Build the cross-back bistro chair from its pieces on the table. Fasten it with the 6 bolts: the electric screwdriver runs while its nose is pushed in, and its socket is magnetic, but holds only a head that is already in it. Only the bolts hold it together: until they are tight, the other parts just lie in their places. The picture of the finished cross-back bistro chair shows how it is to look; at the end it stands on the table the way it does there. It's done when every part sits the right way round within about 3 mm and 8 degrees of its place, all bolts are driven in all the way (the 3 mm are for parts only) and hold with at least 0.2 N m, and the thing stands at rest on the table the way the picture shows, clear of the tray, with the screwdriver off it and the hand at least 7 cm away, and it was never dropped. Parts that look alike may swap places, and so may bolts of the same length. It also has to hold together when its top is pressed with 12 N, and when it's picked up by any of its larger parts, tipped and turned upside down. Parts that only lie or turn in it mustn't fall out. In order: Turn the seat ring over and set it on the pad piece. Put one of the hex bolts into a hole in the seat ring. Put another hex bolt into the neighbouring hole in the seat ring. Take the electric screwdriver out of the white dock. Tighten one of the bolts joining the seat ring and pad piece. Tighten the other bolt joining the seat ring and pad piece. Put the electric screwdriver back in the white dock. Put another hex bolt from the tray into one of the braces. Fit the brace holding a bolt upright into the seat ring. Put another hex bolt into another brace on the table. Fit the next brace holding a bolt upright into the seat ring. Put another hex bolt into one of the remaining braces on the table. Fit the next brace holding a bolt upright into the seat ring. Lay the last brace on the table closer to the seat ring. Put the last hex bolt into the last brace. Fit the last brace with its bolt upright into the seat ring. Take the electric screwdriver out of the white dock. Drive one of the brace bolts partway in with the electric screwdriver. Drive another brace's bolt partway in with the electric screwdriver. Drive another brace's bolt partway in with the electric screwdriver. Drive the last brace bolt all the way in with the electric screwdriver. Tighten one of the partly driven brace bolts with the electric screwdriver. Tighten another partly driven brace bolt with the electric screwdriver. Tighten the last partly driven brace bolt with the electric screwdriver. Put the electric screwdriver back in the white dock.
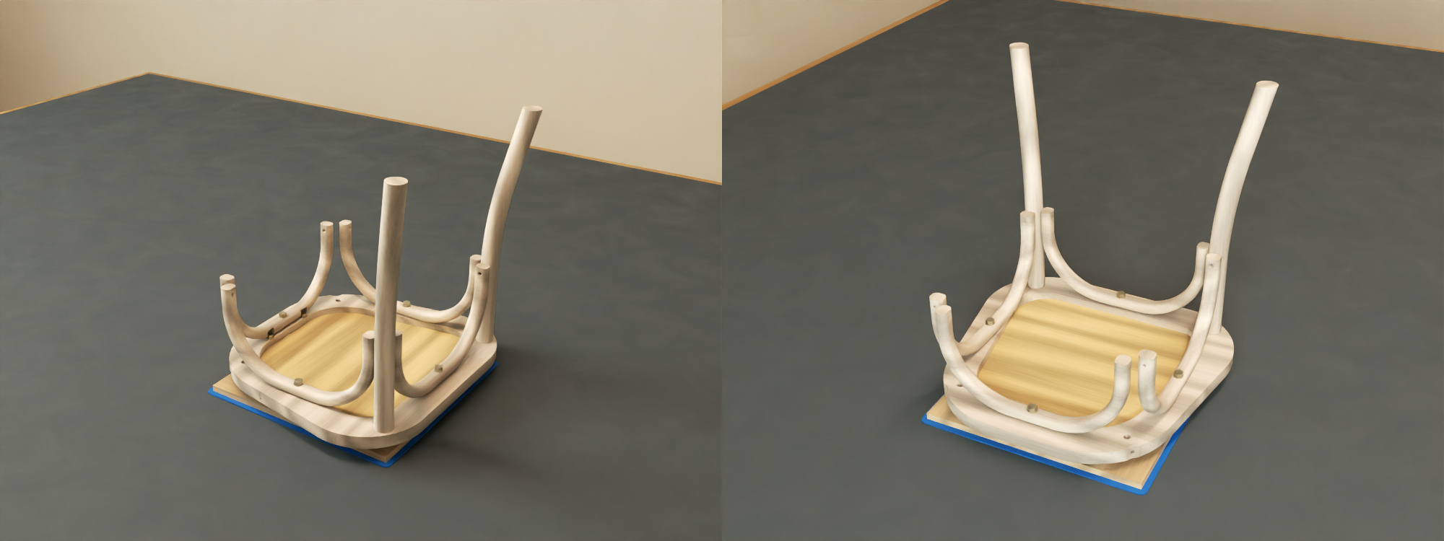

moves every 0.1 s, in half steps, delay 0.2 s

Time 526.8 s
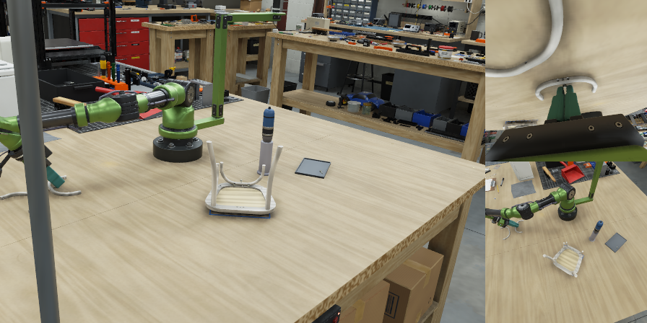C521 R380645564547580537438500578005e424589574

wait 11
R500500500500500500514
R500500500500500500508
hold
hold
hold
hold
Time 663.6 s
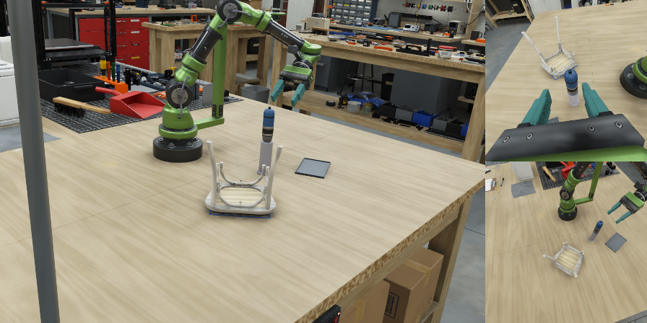C521 R536592627457558431415499552060e490527654

R481524482500502500500
R487516481
R495508489
R499502496
hold
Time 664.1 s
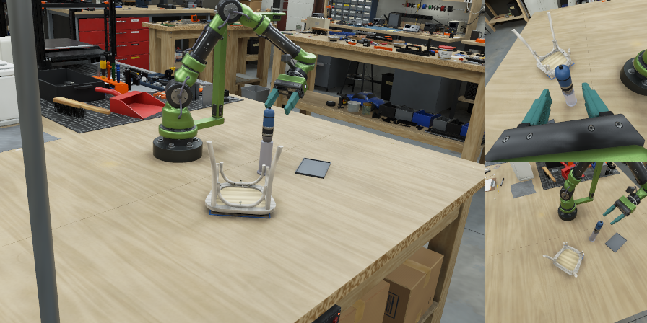C521 R532598625456558431416500554060e490527653

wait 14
R499502496
R493510488
R486516479501500498500
R482522472
R481526468
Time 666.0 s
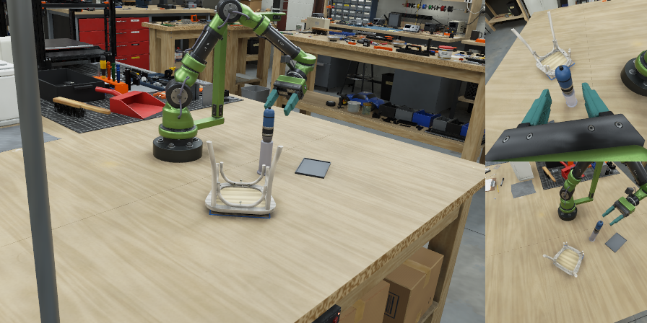C521 R531599624456558431416500554060e490527653

R481528468
R482526472
R486520479
R492514486
R495508491
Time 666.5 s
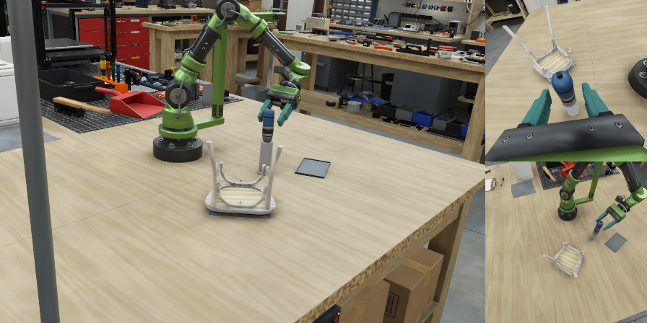C521 R526606617457559432416501554060e489526650

R497504495
hold
hold
R500500500502500499460
R500500500500500500460
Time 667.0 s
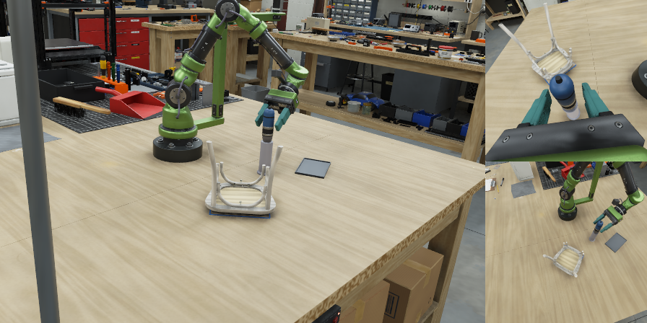C521 R525608613457559432416501554060e489526649

R500500500500500500460
hold
R500500500500500500460
R501500502500500500460
R499500502500500500490
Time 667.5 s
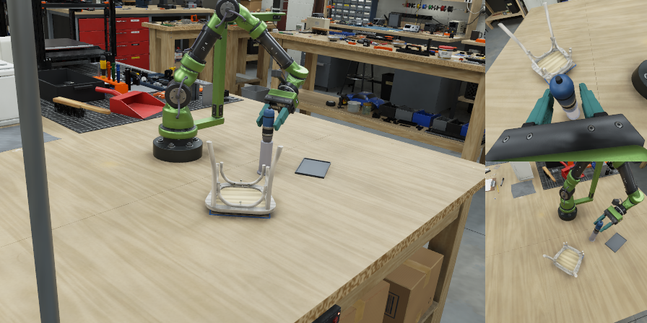C521 R525609613457559432416501554043e489526649

R499500502501500502490
R499500502501500502490
hold
hold
hold
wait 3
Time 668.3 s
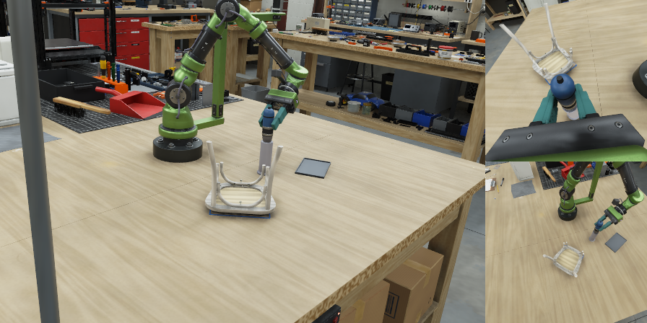C521 R525608613457559431416501554035e489526649

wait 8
R498498501
R498484501
R498462501
R501436498
R501420496
R501410496
R501406496500502500500
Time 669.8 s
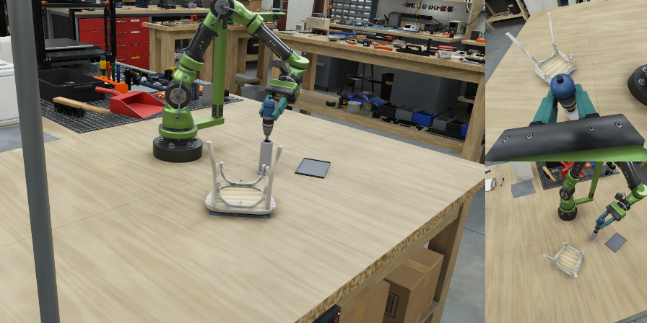C521 R525598613457559432416500554035e485524649

R497422495
R494444491500504500500
R484476471500506500500
R473504447500506500500
R465522431500508500500
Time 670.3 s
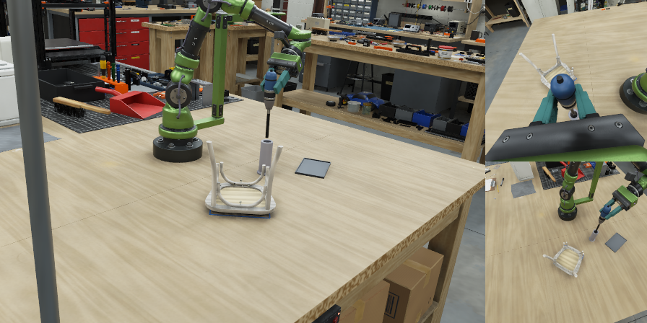C521 R524579611456560434417500556035e476520648

R461528424500510500500
R459528418500512500500
R460526413500512500500
R461526417500512500500
R459528424500510500500
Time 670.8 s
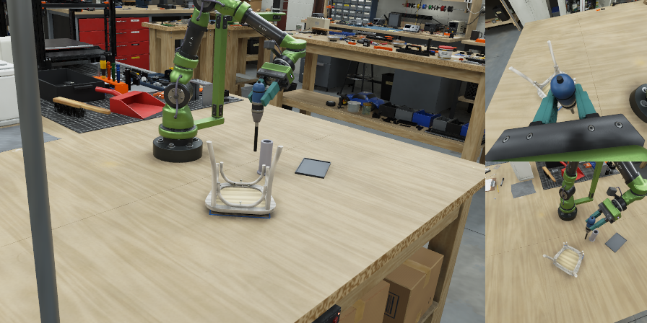C521 R513585590449560438423500563035e473520644

R464528435500506500500
R473526447498504501500
R485526467
R494526485501502502500
R499514496
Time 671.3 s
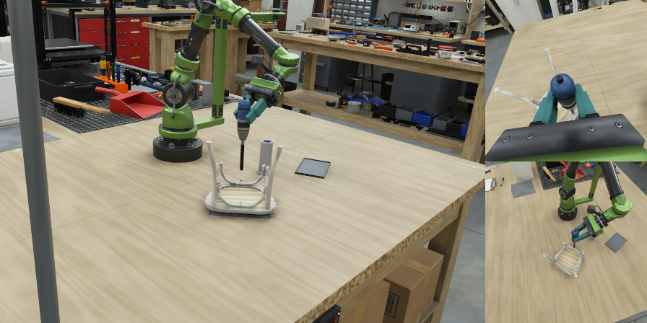C521 R504593572445560442428500569035e476521639

R502504499
hold
hold
hold
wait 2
R500498500
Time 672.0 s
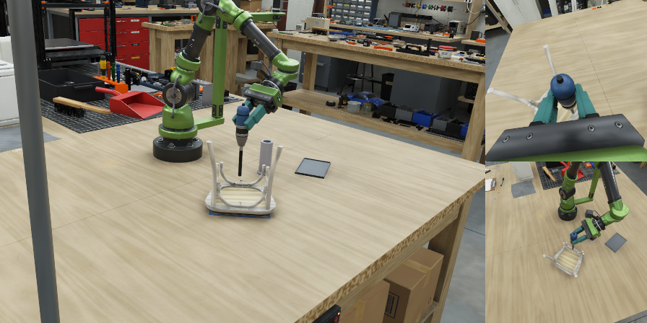C521 R504596571444560442428500569035e478522638

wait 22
R502500499
R504504501
R505506503
R505508503
R505508505
R505508505
hold
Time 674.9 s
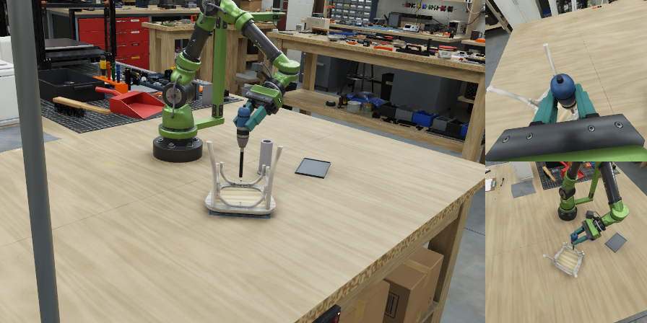C521 R504597572444560442428500569035e479522638

hold
R501500502
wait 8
R500498500
hold
hold
hold
hold
hold
hold
hold
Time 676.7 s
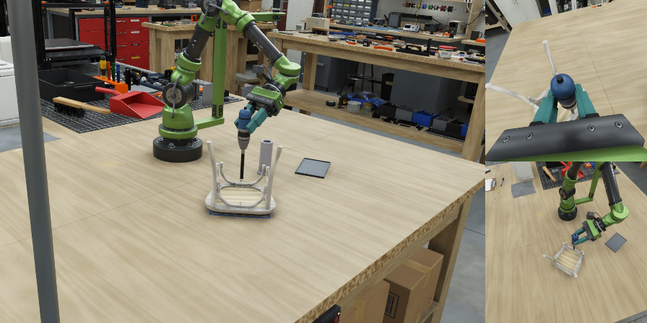C521 R505599572444560442428500569035e480522638

hold
hold
hold
R499498502
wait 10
R500500500
R499504498
R499508498
hold
hold
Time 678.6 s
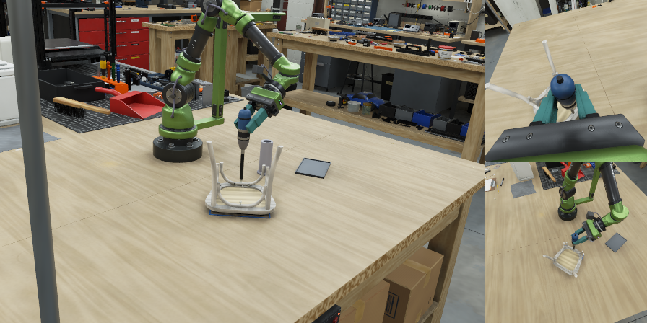C521 R505599572444560442428500569035e480522638

hold
hold
hold
hold
hold
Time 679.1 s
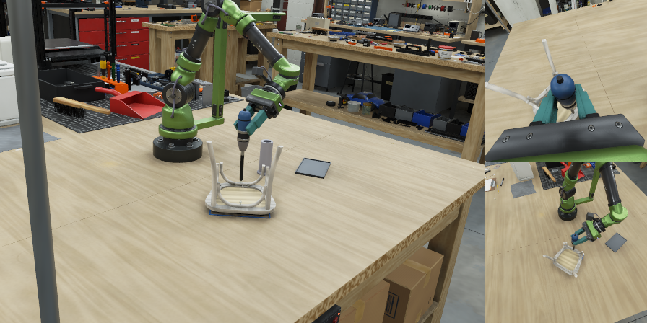C521 R505600572444560442428500569035e481523638

hold
hold
R500500500
hold
R500500500
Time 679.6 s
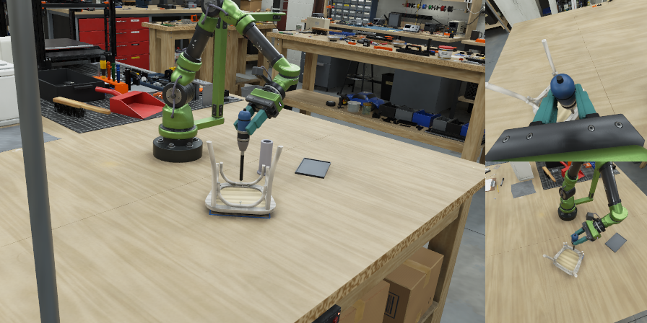C521 R505600572444560442428500569035e481523638

R500500500
hold
hold
hold
hold
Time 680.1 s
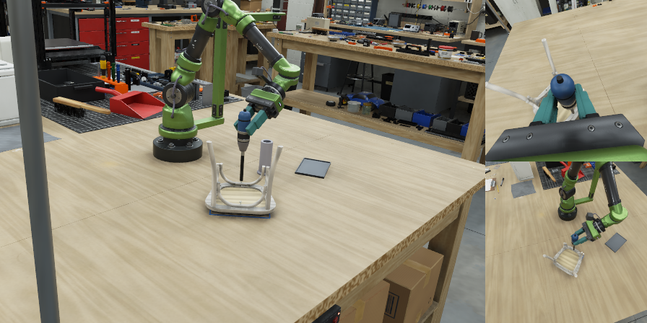C521 R505600572444560442428500569035e481523638

hold
hold
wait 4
R501500502
hold
hold
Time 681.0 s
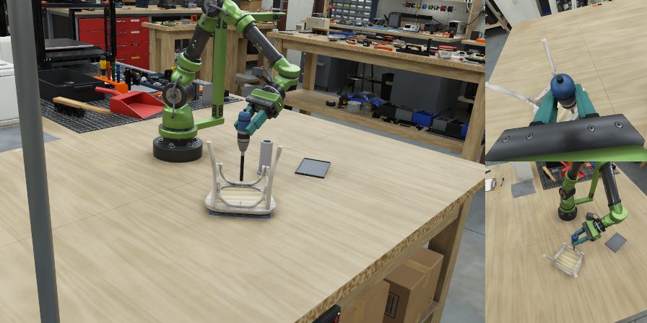C521 R505600572444560442428500569035e481523638

hold
hold
hold
hold
hold
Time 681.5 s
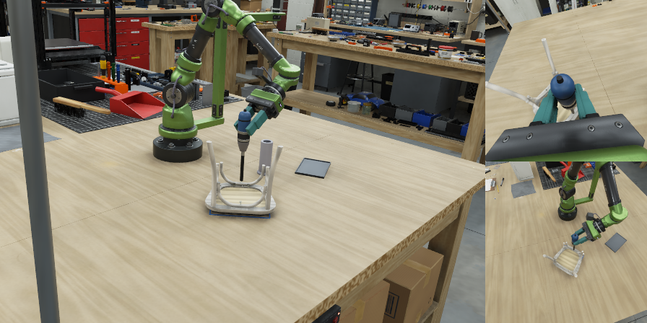C521 R505600573444560442428500569035e481523638

hold
R498502501
R498504501
R500506500
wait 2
R498504501
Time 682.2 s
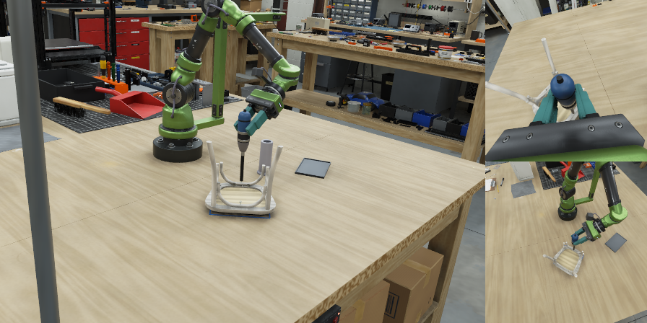C521 R505601573444560442428500569035e481523638

hold
R498506501
hold
hold
hold
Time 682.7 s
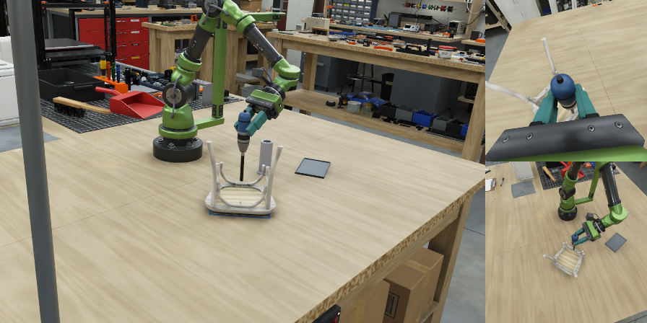C521 R505601573444560442428500569035e481523638

hold
hold
R498506501
hold
hold
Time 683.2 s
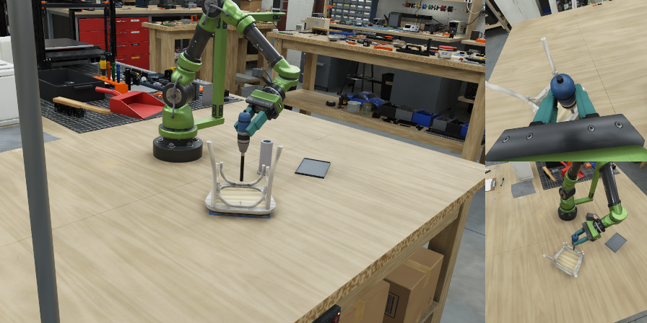C521 R505601573444560442428500569035e481523638

hold
R500506500
hold
hold
R498506499
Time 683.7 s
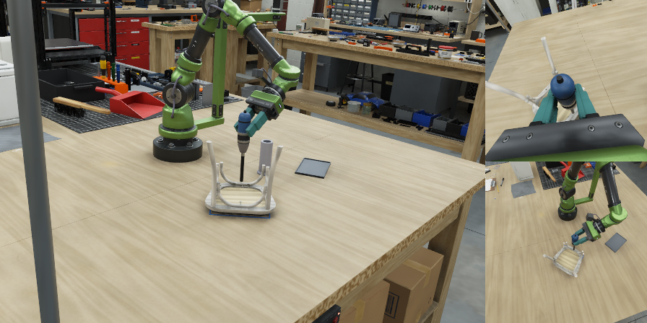C521 R505601573444560442428500569035e481523637

hold
hold
hold
hold
hold
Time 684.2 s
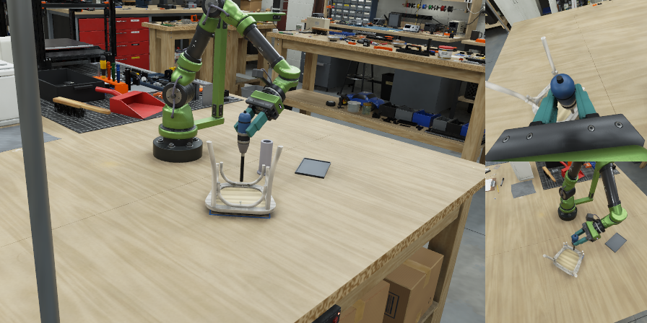C521 R505602572444560442428500569035e482523637

hold
R498504501
hold
R500502500500494500500
R499498498500486500500
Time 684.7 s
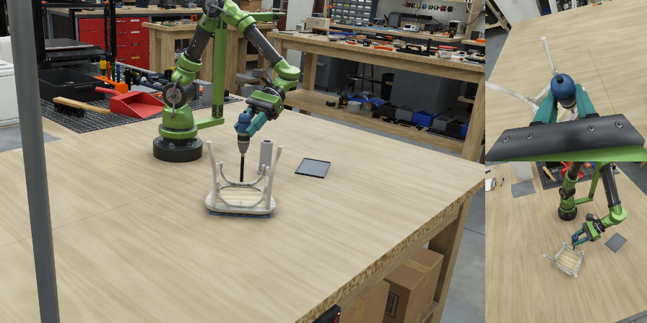C521 R505602573444560442428500569035e481523637

R500494500501488502500
R500490500
R499480498
R499472498
R502468499
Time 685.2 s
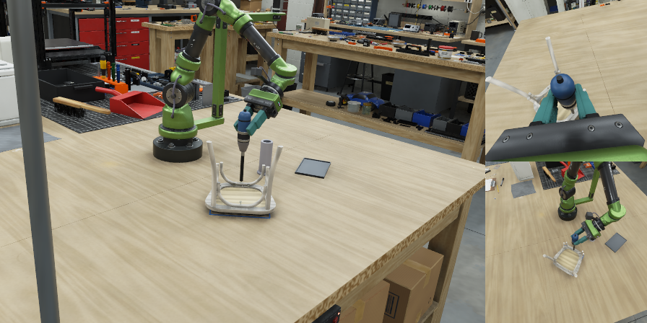C521 R505600572448560439423499564035e479522638

R502466501
R502466501
R502470499
R500478500
R500486500
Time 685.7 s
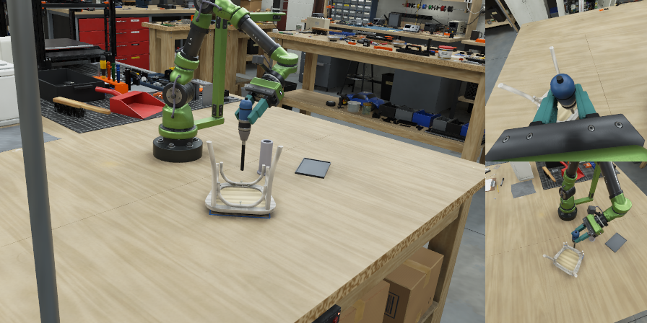C521 R505592572448560439423499564035e475520640

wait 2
R500498500
hold
R500498500499500498500
hold
R500500500
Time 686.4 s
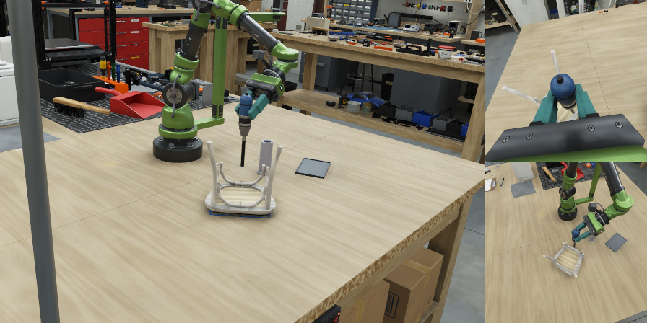C521 R505589572448560439423499564035e474520640

hold
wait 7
R501498498
R510496489498498501500
R519496478498496501500
R531502463500492500500
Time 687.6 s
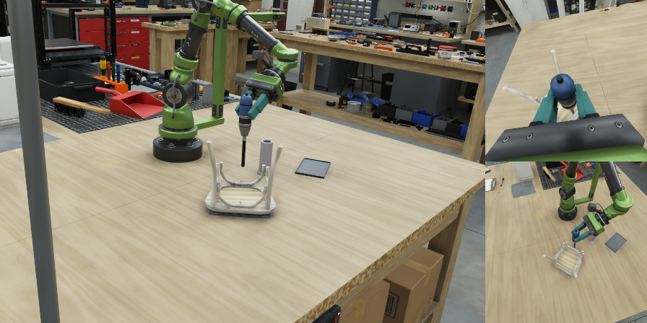C521 R506589572449560439423500564035e473520640

R543506451500488500500
R551508443500486500500
R551510443500486500500
R543514451498488501500
R530518465498490501500
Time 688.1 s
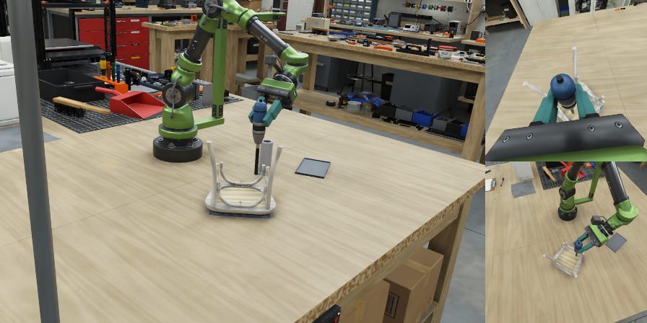C521 R516591559455560434418500557035e482523636

R516520481
R507520494
R502512499
hold
hold
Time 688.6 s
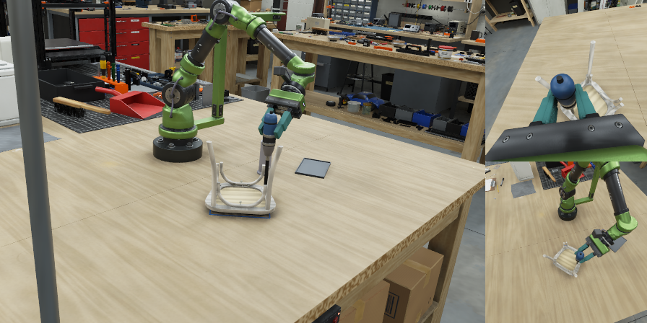C521 R522596553458559431415500552035e488527632

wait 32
R502502501
R507506502
R509508502
R507508502
R507508504
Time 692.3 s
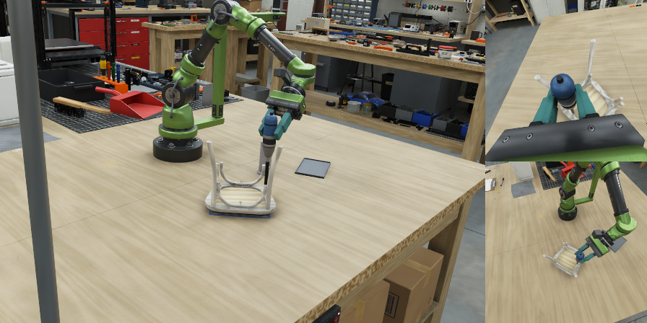C521 R522597553458559431415500552035e489528632

R505508505
R503504503
R501502502
hold
hold
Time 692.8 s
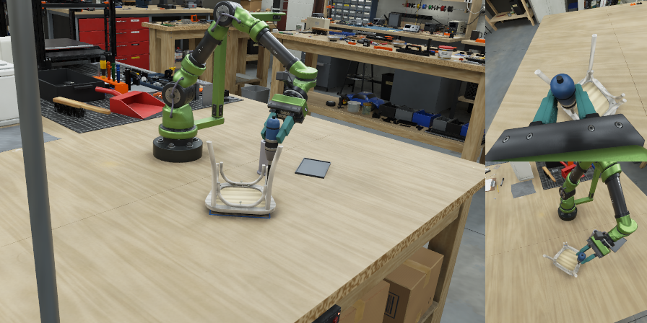C521 R524599554458559431415500552035e491529632

hold
hold
hold
hold
hold
hold
hold
hold
R498498501
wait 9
R500500500
R498504501
R499506502
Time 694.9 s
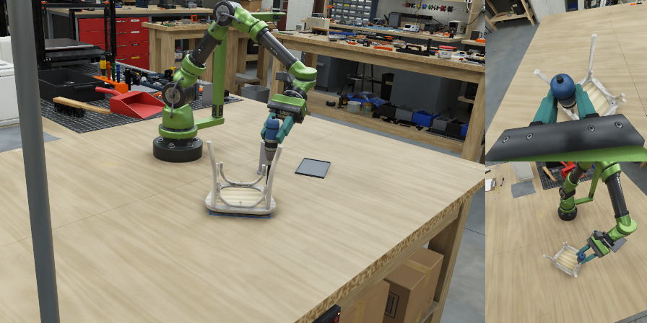C521 R524599554458560431415500552035e491528632

R501502502
hold
R500498500
hold
hold
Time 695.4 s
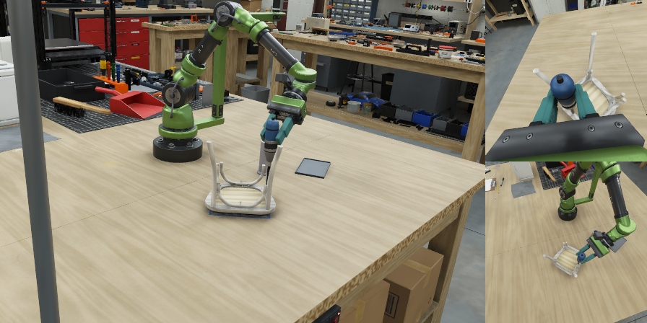C521 R523600554458559431415500552035e491529632

hold
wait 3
R500502500
R500506500
R500506500
R500508500
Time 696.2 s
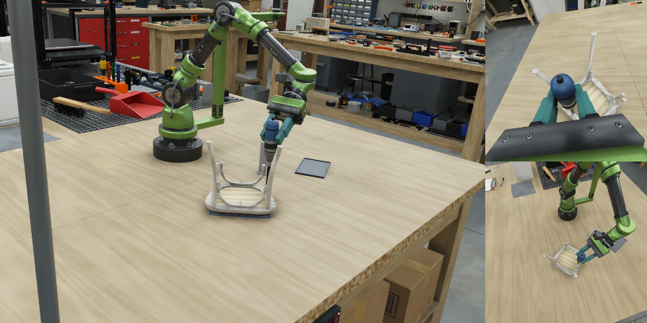C521 R523600554458560431415500552035e491529632

hold
hold
R500506500
hold
hold
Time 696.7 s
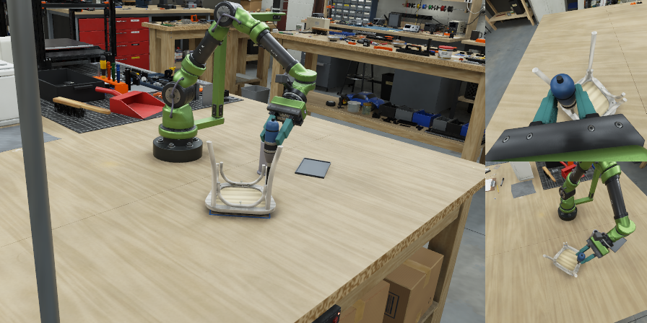C521 R523601554458559431415500552035e491529631

R500506500
R500508500
hold
hold
hold
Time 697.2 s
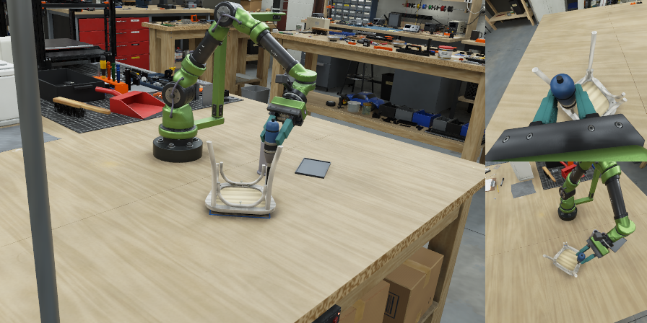C521 R523601554458559431415500552035e491529631

hold
hold
R500508500
hold
R500506500
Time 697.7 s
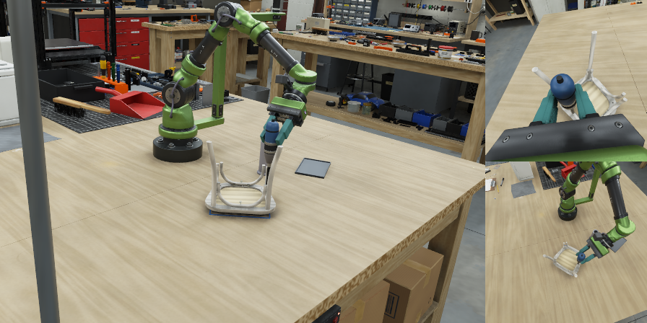C521 R524601554458559431415500552035e491529631

hold
hold
R500508500
hold
hold
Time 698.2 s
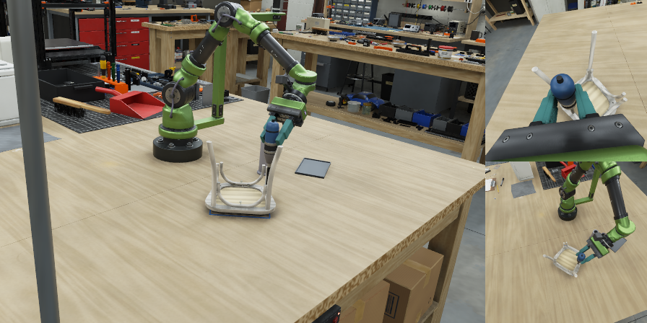C521 R524601554458559431415499552035e491529631

hold
hold
hold
hold
hold
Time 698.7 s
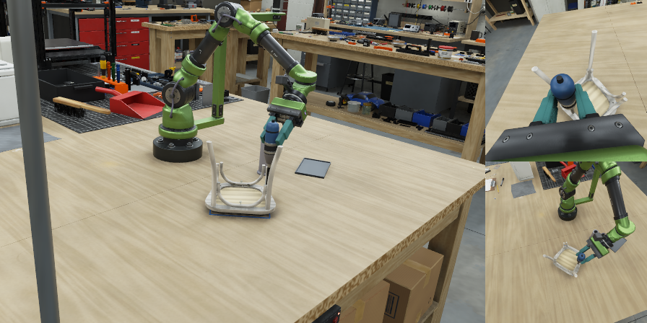C521 R524602554458559431415499552035e492529631

R500502500499494498500
R500498500499488498500
R502496499500488500500
R501492498
R501484498
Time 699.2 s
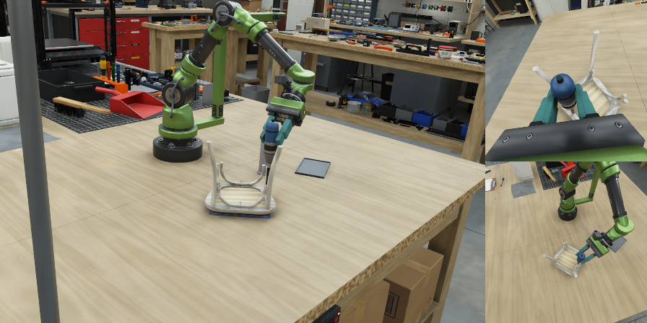C521 R523601554461559430412500548035e490528632

R499474498
R500470500
R502466499
R502468499
R500470500
